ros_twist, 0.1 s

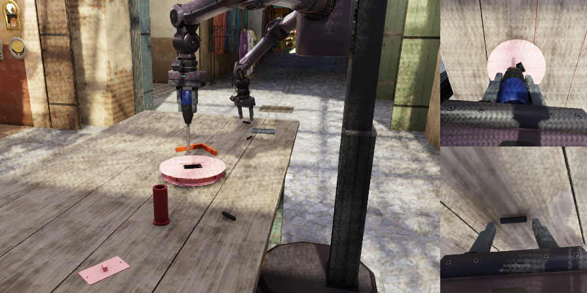R 433 -564 794, -9 -20 -98, 90 -43 0, 62. L 447 340 1021, 0 0 -100, 100 -8 0, 37. Base. Camera 23 1493 1273, 25 -92 -30, -96 -27 1

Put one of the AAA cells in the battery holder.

right_twist: {linear: {x: 0.009, y: 0.009, z: -0.033}, angular: {x: -0.40, y: 0.13, z: 0.01}}
right_gripper: {position: 0.062}
left_twist: {linear: {x: 0.002, y: 0.003, z: -0.002}, angular: {x: 0.00, y: 0.00, z: 0.00}}
left_gripper: {position: 0.000}
cmd_vel: {linear: {x: 0.000, y: 0.000}, angular: {z: 0.00}}
